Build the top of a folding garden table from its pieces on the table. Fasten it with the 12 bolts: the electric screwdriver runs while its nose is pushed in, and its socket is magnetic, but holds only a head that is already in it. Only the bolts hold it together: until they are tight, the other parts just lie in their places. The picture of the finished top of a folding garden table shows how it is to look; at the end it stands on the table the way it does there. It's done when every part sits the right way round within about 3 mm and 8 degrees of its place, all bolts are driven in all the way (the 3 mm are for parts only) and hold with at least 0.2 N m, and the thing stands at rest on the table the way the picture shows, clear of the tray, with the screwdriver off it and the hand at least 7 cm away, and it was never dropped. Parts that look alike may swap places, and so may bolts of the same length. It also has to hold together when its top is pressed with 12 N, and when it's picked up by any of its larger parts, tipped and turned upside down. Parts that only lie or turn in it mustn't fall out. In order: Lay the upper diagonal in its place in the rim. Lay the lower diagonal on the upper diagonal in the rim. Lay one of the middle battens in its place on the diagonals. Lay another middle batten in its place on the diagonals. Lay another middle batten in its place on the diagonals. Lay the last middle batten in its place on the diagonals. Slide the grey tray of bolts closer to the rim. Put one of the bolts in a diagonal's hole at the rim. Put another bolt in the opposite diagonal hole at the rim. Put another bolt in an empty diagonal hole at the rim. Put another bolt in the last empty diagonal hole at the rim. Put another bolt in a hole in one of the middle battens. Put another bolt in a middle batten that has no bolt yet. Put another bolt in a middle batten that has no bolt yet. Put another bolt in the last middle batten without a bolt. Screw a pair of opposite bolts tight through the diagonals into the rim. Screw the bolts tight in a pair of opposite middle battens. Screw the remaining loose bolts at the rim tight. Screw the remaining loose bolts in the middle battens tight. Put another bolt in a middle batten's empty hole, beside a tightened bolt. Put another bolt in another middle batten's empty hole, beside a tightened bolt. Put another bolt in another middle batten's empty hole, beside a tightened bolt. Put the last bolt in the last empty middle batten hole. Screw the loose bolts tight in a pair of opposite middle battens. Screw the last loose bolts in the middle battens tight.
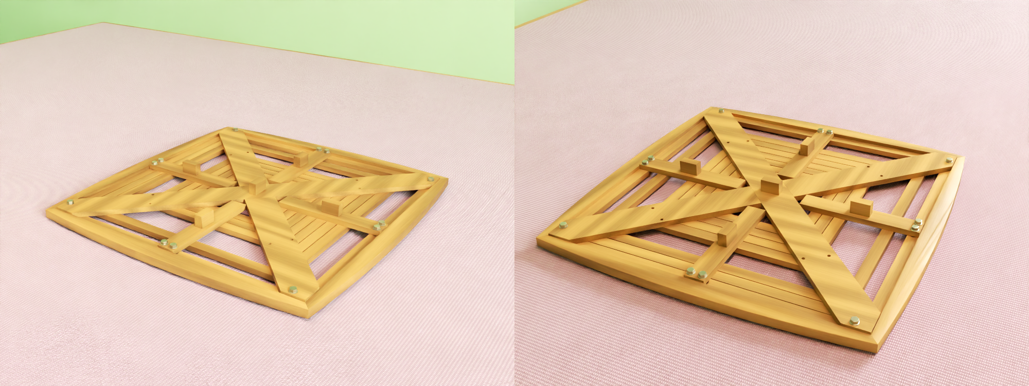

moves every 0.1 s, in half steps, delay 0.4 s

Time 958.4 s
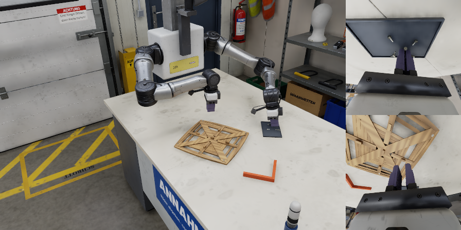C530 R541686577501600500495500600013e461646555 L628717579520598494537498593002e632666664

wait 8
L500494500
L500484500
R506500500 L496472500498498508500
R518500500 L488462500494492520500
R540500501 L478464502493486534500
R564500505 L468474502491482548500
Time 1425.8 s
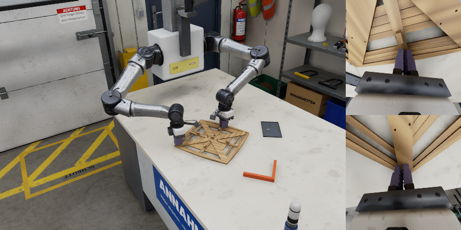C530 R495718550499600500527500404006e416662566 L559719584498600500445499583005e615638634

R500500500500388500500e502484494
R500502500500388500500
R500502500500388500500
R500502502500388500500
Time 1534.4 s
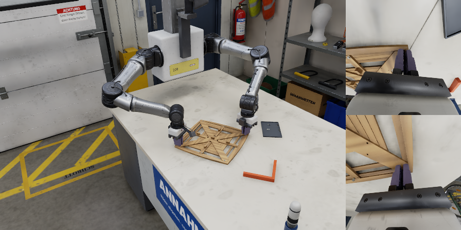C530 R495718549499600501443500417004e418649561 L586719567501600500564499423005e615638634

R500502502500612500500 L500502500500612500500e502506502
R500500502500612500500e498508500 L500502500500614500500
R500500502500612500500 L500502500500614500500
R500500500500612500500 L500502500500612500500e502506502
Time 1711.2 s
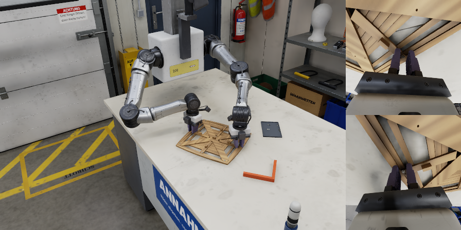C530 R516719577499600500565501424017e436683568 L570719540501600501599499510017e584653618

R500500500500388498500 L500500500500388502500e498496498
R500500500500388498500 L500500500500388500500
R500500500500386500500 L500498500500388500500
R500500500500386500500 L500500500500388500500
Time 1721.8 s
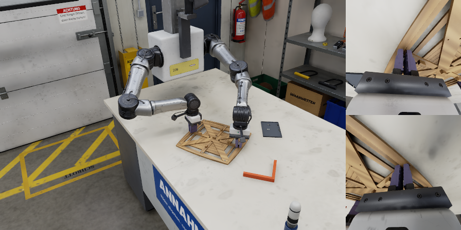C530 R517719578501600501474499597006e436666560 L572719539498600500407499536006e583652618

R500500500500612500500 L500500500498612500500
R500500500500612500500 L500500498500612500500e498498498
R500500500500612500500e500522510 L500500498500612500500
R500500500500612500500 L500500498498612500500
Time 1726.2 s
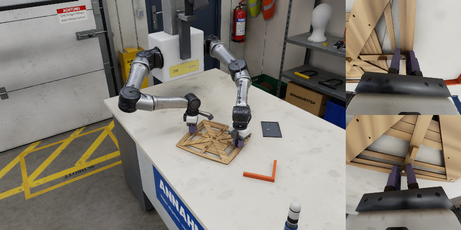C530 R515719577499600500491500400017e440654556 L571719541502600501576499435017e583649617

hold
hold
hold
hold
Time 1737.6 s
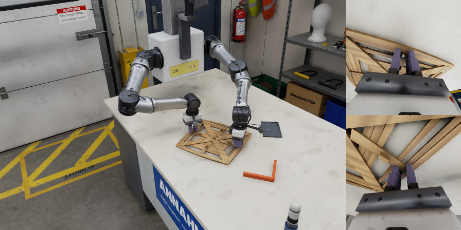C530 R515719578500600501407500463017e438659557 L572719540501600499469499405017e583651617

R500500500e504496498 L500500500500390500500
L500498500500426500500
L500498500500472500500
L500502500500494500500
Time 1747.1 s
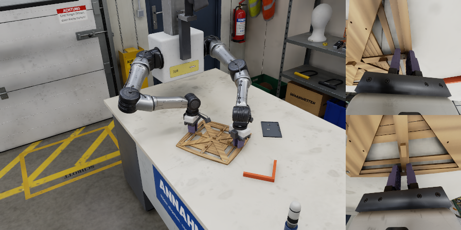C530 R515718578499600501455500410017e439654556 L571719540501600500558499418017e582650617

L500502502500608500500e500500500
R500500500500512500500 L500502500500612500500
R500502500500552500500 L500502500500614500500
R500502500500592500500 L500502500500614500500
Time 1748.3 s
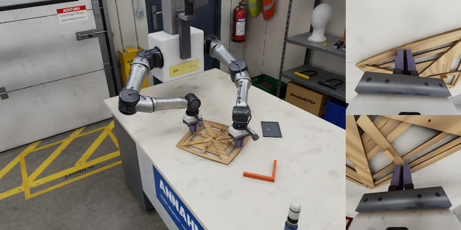C530 R515718578499600502406500467005e438659558 L572719539499600499402499480005e583652617

R500500500500612500500e496516504 L498502500500614500500
R500500500500612500500 L498502500500612500500
R500500500500612500500 L498502500500612500500e496500500
R500500500500612500500 L498502500500612500500
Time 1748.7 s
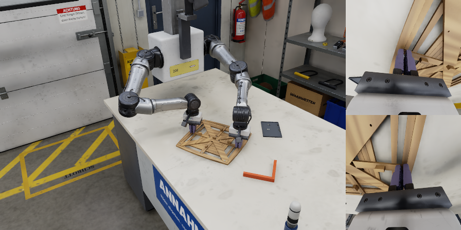C530 R516719578500600502408499540005e437662558 L572719538499600500414499552005e583652617

R500500500500612500500 L498502500500612500500
R500500500498612500500 L498502500500612500500
R500500500498612500500 L498502500500614500500e500498500
R500500500500612500500 L498502500500602500500
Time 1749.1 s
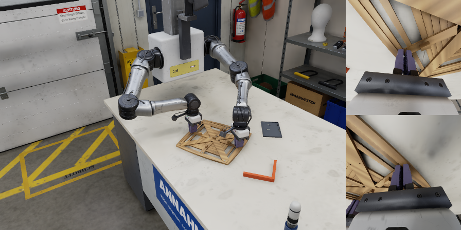C530 R517719578501600501470499596005e436666560 L571719538499600501484499599005e583653618

R500500500500612500500 L498502500500560500500
R500500500500612500500 L498502500500520500512
R500500500500612500500e500520508 L498500500
R500500500500602500500
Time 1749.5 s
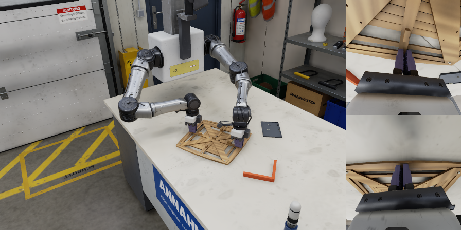C530 R517719577501600500553500585005e436671562 L570719539500600502564499577005e583653618

R500500500500560500500
R500500500500520500512 L502498500500488500500
L502498500500448500500
R500498500 L500500500500408500500
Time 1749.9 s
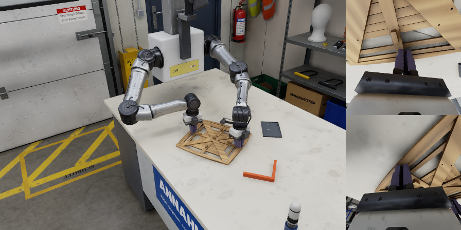C530 R516719577500600499600500506005e435677564 L570719539501600502582498557012e583653618

L500500500500390500500e498496498
R500498500500488500500 L500500500500386500500
R500500500500448500500 L500500498500388500500
R500500500500408500500 L500500500500388500500e500496500
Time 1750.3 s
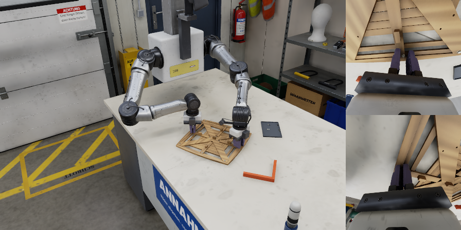C530 R516719577500600499599500488005e435678565 L570719539501600502571498570017e583653618

R500500500500390500500 L500500500500388500500
R500500500500388500500e500470490 L502498500500388500500
R500500500500388500500 L500500500500388500500
R500500498500388500500 L498502500500388500500
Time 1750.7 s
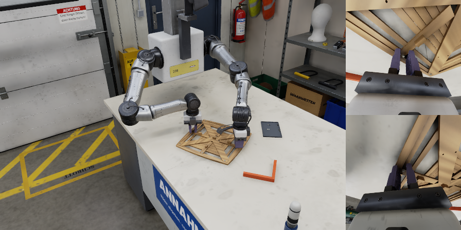C530 R516718577500600499600500506017e435677564 L571719538499600501494498600017e583653617

R498502500500388500500 L498502502500388500500
R500500500500388500500 L502498502500388500500e504492500
R500498500500388500500 L502498500500388500500
R502498500502388500500 L500498498500388500500
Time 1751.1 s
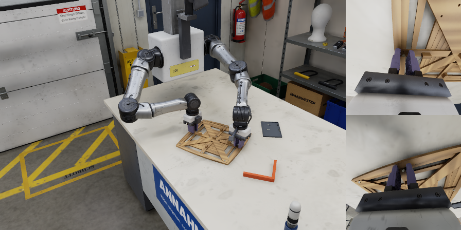C530 R517718577501600500561500579017e436671562 L571719538499600500421499561017e582652617

R500500500500388500500 L500502500500388500500e500496500
R500500500500388500500 L500502502500388500500
R500500500500388500500 L500500500500388500500
R502500500500388500500e506474492 L500500500500388500500
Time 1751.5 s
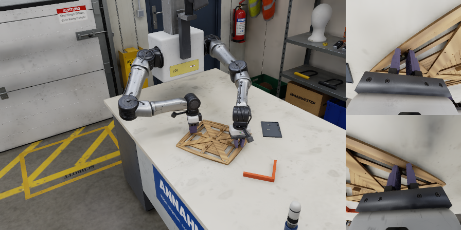C530 R517718578501600500481500598017e436667560 L572719539499600499402499480017e583651617

R500500500500388500500 L500500500500388500500
R500498500500386500500 L500500500500386500500e500492498
R500500500500386500500 L500500500500386500500
R500500500500388500500 L500498500500400500500
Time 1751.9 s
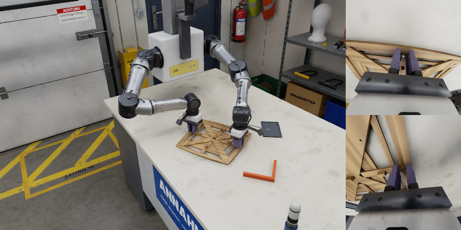C530 R516718578500600501413500550017e437663559 L572719540500600499451499413017e582651617

R500498500500390500500 L500500500500440500500
R500500500500388502500e508476496
R500500500500388502500 L500500500
R500500500500400500500
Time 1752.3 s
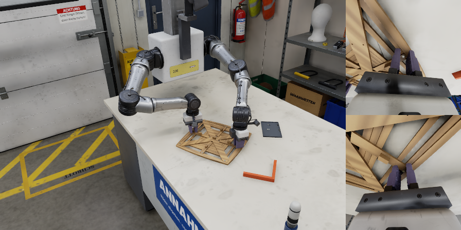C530 R515718578500600501406500467017e438658557 L571719540501600500534499406017e582650617

R500500500500440500500
R500500500500480500500
hold
hold
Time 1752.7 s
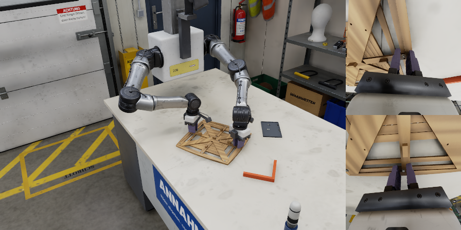C530 R515718577499600500463500407017e440654556 L571719540501600500557499418017e582650617

hold
hold
hold
hold
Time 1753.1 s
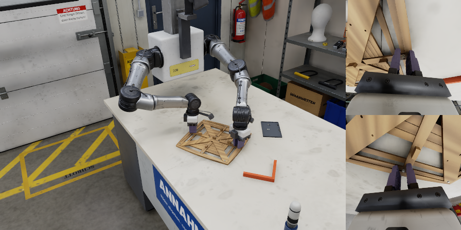C530 R515718577499600500489500401017e440653556 L571719540501600500557499418017e582650617

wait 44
R500500500500506500500 L500500500500506500500
R500500500500530500500 L500500500500532500500
R498500500500554500500 L500500500500560500500
R498500500500564500500 L500500500500570500500
R500500500500560500489 L500500500500564500489
R500500500500536500500 L500500500500538500500
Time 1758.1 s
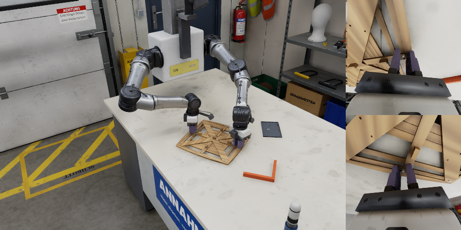C530 R515718577499600500484500401017e440653556 L571719540501600500553499415017e582650617

hold
L500500500500502500500
hold
hold
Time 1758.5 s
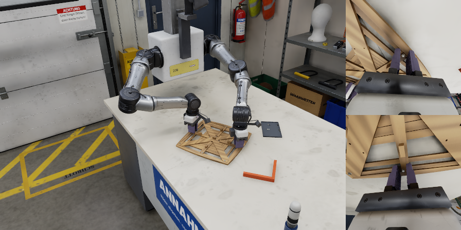C530 R515718578499600501443500418017e439655557 L572719540501600499508499400017e582651617

hold
hold
R500500500500512500500 L500500500500510500500
R500500500500552500500e498504500 L500500500500552500500e502496498
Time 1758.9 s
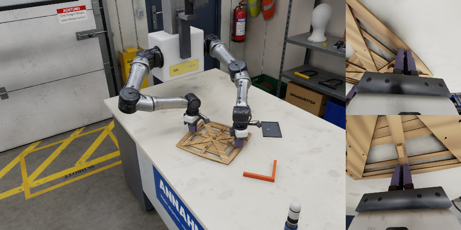C530 R515718578499600501442500418005e439656557 L572719540501600499506499400005e582651617

R500502500500592500500 L500502500500592500500
R500502500500610500500 L500502500500608500500
R500500500500612500500 L500502500500612500500
R500500500500612500500 L500502500500612500500e500500500
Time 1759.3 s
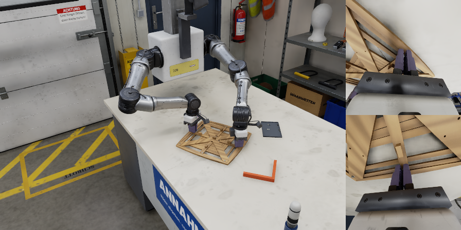C530 R515718578499600501435500424005e439656557 L572719540501600499497499400005e582651617

R500502500500612500500e496516504 L500502500500612500500
R500502500500612500500 L500500500500612500500
R500500500498612500500 L500500500500612500500
R500500500498612500500 L500500500500614500500
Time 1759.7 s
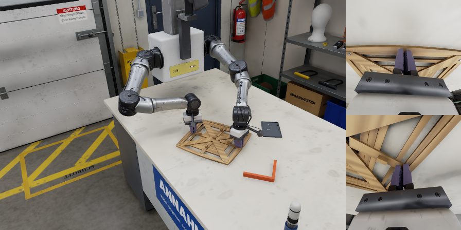C530 R515718578500600502400500496005e438659558 L572719539500600499425499434005e583652617

R500500500500612500500 L500500500500612500500e498500500
R500500500500612500500 L500500500500612500500
R500502502500612500500 L500500500500612500500
R502502500500612500500 L500500500500612500500
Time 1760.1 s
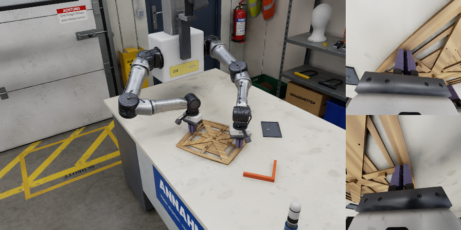C530 R516718578500600501439500579005e437665559 L572719538499600499403499524005e583652617

R500500500500612500500 L500500500500612500500e500498500
R500500500500612500500e498518506 L500500500500612500500
R500500500500612500500 L500500500500612500500
R500500500500612500500 L500500500500612500500
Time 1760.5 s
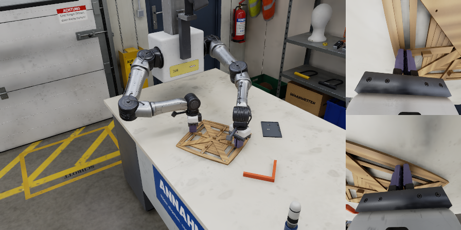C530 R517719578501600501510499599005e436668561 L571719538498600501445499584005e583653618

R500502500498612500500 L500500500500612500500
R500502500500612500500 L500500500500612500500e500496500
R500502500500612500500 L500500498500612500500
R500500500500612500500e500520510 L500500498498612500500
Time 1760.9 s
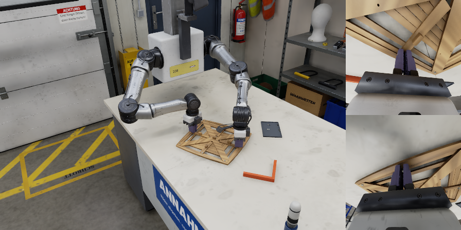C530 R517718577501600500582499558005e436673562 L570719539499600502528498596005e583653617

R500500502500602500500 L500500500498602500500
R500500500500560500500 L500500500500560500500
R500500500500518500514 L500500500500518500512
R500500500500502500511 L500498500500502500500
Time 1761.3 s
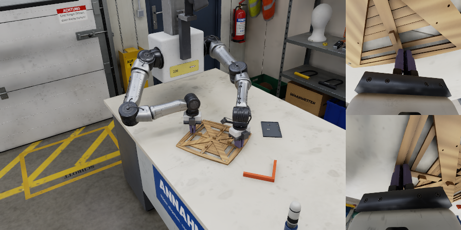C530 R516719576500600499597500476005e435679565 L570719540501600502591498542005e582653617

R500498500
hold
R500500500500488500500 L500498500500488500500
R500500500500448500500 L500500500500448500500
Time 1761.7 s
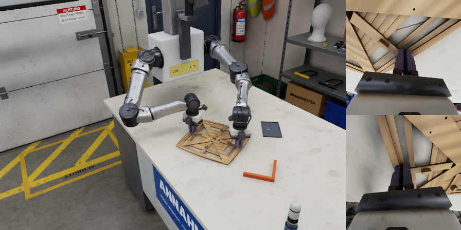C530 R516719577500600499581500442005e435681566 L570719540501600501600499506005e583653618

R500500500500408500500 L500500500500408500500e496496498
R500500500500390500500 L500500500500390500500
R500500500500388500500 L500500498500388500500
R500500500500388500500 L500502500500388500500
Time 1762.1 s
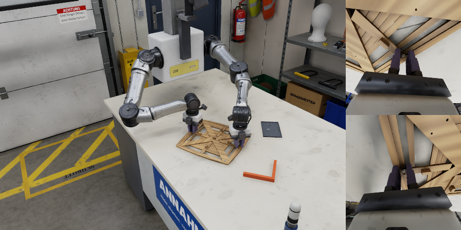C530 R516718577500600499586500449016e435681566 L570719540501600501599499515017e583653618

R500500500500388500500 L498500502500388500500e500494498
R500500500500388500500 L500500500500388500500
R500500498500388500500 L500498498500388500500
R500498498500388500500 L500500500500388500500
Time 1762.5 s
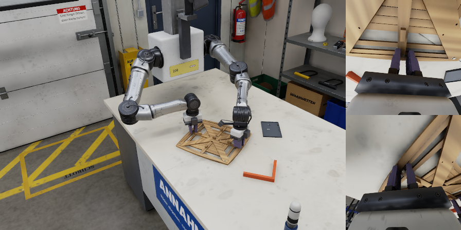C530 R517718577501600500592500539016e435675563 L570719539500600502548499588017e583653618

R500498500500388500500 L500500502500388500500e502494498
R500500502500388500500 L500500502500388500500
R500500500500388500500 L500500500500388500500
R500500500500388500500e504474490 L500500500500388500500e498498498
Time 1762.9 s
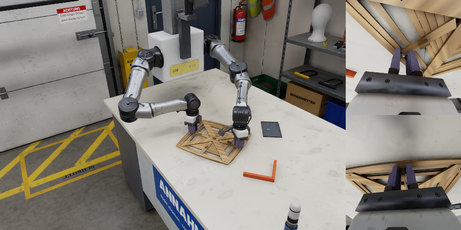C530 R517718577501600500541500591016e436671562 L571719538499600501475499597017e583653618

R500500500500388500500 L500500500500388500500
R500500500500388500500 L500500498500388500500
R500500500500388500500 L500500500500386502500e498496498
R500500500500388500500 L500500500500388500500
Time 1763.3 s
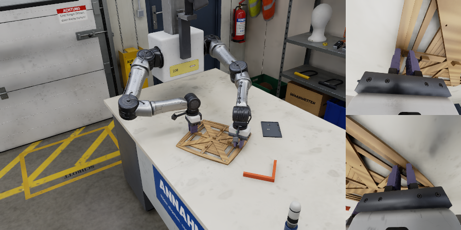C530 R517718578501600501458500591016e436667560 L572719538499600500410499544017e583652618

R500500500500388500500 L502500500500388500500
R500500500500388500500 L500502500500388500500
R500498500500386500500 L502500500500388500500e502492498
R500500500500388502500e508480494 L500500500500388500500
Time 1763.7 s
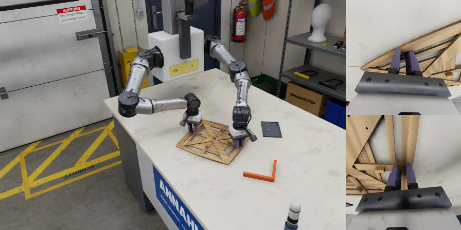C530 R516718578500600501404500528016e437661558 L572719539499600499408499461017e582652617

R500500500500398502500 L500498500500398500500
R500498500500440500500 L500498500500440500500
L500502500500480500500
R500500500500498500500
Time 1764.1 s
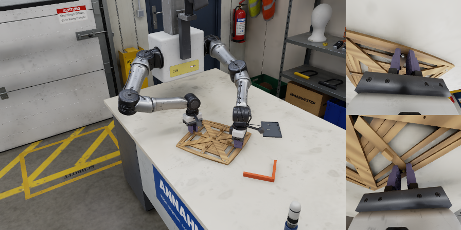C530 R515719578500600501416500445016e438658557 L572719540501600499469499405017e582651617

hold
hold
hold
hold
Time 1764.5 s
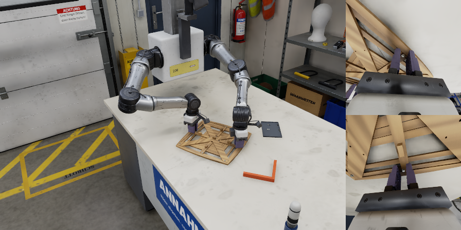C530 R515718578499600501442500419016e439655557 L572719540501600499506499400017e582650617

hold
hold
hold
hold
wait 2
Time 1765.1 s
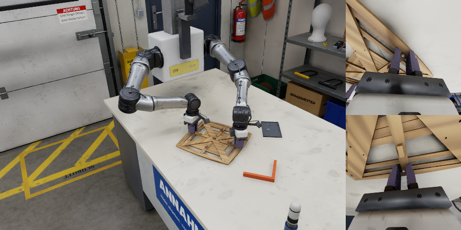C530 R515718578499600501442500419016e439655557 L572719540501600499506499400017e582650617

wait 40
R498500500 L500500502500482500500
R498500498500496500500 L500500502500452500500
R498500498500496500483 L502500500500432500500
R500500500 L500500500500426500500
L498500500500442500489
L500500500500472500500
hold
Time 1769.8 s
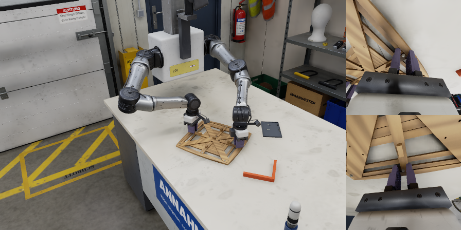C530 R515718577499600501443500418016e438655557 L572719540501600499529499404017e582650617

hold
hold
hold
hold
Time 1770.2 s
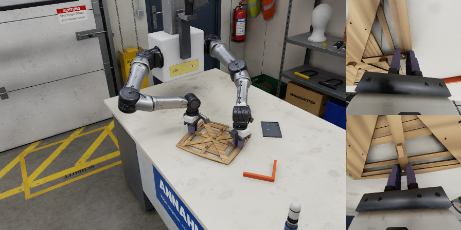C530 R515718577499600501443500418016e438655557 L571719540501600500559499420017e582650617

hold
hold
hold
hold
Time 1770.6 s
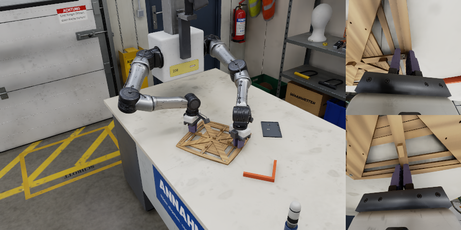C530 R515718577499600501443500418005e438655557 L571719540501600500559499420017e582650617

hold
R500504500 L500500500500526500500
R500508500 L500502500500570500500
R498514500 L500502500500602500500e502498500
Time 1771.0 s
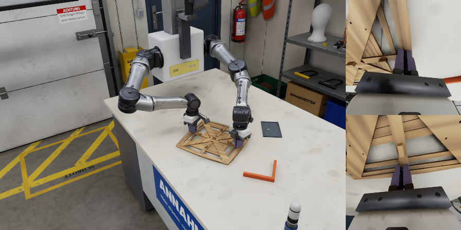C530 R515718577499600501443500418004e438655557 L571719540501600500559499420005e582650617

R498520500e502508500 L500502500500612500500
R498524500 L502502500500612500500
R498530502 L502500500500612500500
R498532502500524500500 L502500500500612500500
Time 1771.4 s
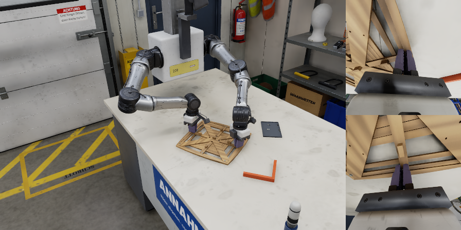C530 R515719577499600501443500418004e438656557 L572719540501600500528499404005e583650617

R498532502500566502500 L500500500500612500500e500500500
R498532502502596502500 L500500500498612500500
R498532502502606500500 L500500500500614500500
R498532502500608500500 L500500502500612500500
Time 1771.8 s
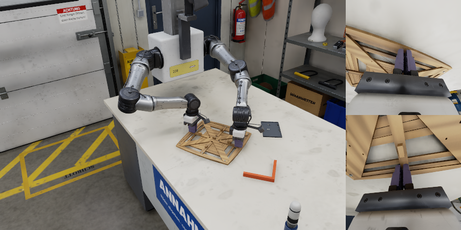C530 R515719577500600501443500418004e439655557 L572719540501600499455500411005e583651617

R496532502500608502500 L500500502500612500500e498498500
R496532504500608500500 L500500504500612500500
R498532504500608500500 L500500504500612500500
R498532506502608500500 L502500504500612500500
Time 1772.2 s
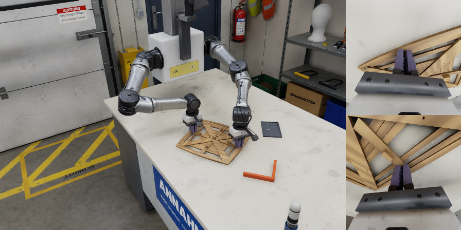C530 R515719578500600501406500465005e438659557 L572719538499600499403499475006e583652617

R500532506502608500500e496530510 L502500504500614500500e496500498
R500532506500608500500 L504500504500612498500
R502532506500608502500 L504500502500612498500
R502532506500608502500 L506500502500612500500
